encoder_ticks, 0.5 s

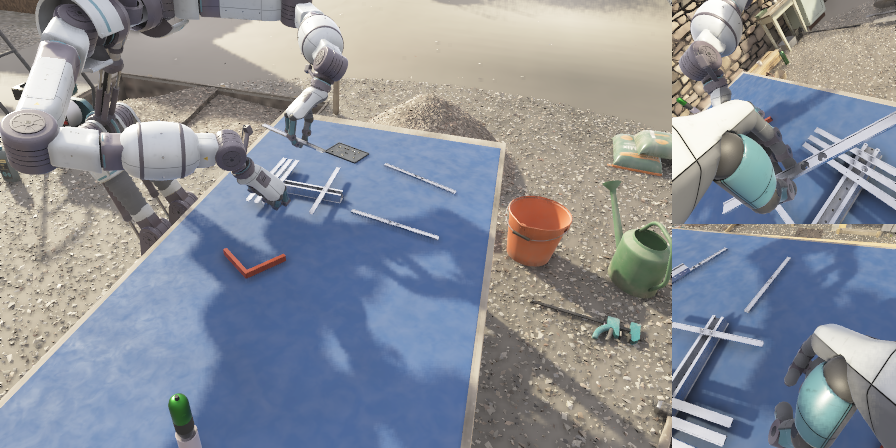R joints 80 65 -73 105 81 -54 49, 657 -267 119, -34 45 -83, 93 1 -37, 13, tips 24 34 134, 26 82 135, 9 54 92. L joints 108 29 -96 87 120 -63 -66, 681 -46 213, 0 0 -100, 42 91 0, 10, tips 21 -41 153, 34 -70 155, 9 -71 154. Torso joints 484. Base. Camera 1241 -1423 968, -24 77 -59, 95 31 2
2959,2792,1216,3238,2975,1433,2606,13,24,34,134,26,82,135,9,54,92,3281,2372,961,3043,3418,1327,1297,10,21,-41,153,34,-70,155,9,-71,154,484,0,0,2048

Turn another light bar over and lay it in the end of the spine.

2956,2790,1214,3236,2975,1435,2605,13,24,34,134,26,82,135,9,54,92,3224,2244,957,2876,3432,1092,919,0,23,-55,148,32,-62,152,8,-67,152,487,0,0,2048
